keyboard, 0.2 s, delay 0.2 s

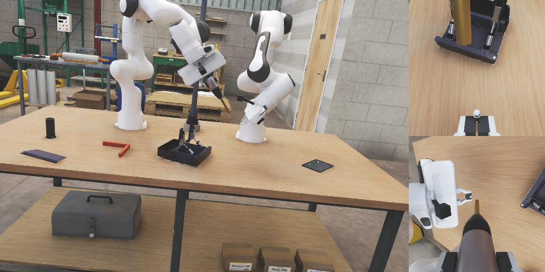R 46 163 1324, 60 80 -2, -80 60 2, 37. L 211 332 1328, -64 77 2, 3 0 100, 2. Camera 527, 3 30 95, 99 -10 0

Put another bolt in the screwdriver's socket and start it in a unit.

R> d4 f7 w1 l1 x10 L> x2
